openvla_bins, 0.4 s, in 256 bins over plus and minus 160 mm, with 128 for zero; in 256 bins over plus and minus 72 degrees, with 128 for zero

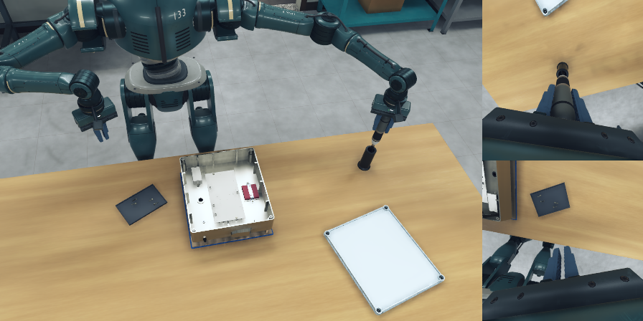R -422 -74 1248, -4 61 79, -80 45 -39, 8. L 475 -112 1388, -4 61 79, -95 -27 16, 30. Base. Camera 1978, 4 -62 -79

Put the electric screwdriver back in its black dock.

128 128 128 128 128 128 21 127 147 151 128 128 128 0 128 128 128
